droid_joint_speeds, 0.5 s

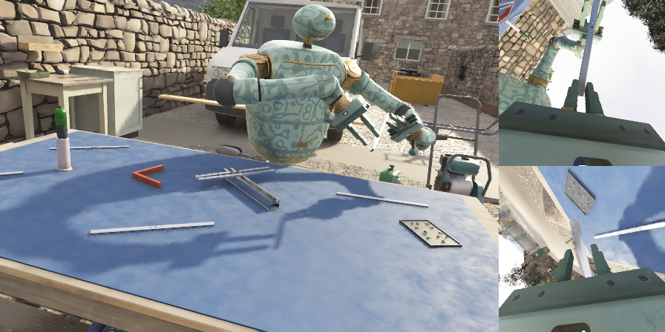R joints 87 45 -73 111 -129 62 111, 584 -86 230, 51 56 -65, -64 -26 -72, 34. L joints 55 53 -62 98 -15 68 -3, 470 117 261, -4 -93 37, 64 26 72, 14. Torso joints 255. Base. Camera 1344 -935 457, -82 48 -31, 47 88 9

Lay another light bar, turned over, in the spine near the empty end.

[-0.02, -0.05, -0.01, -0.06, -0.02, -0.02, 0.00, 0.69, 0.00, 0.00, 0.00, 0.00, 0.00, 0.00, 0.00, 1.00, 0.000, 0.000, 0.000, 0.000]
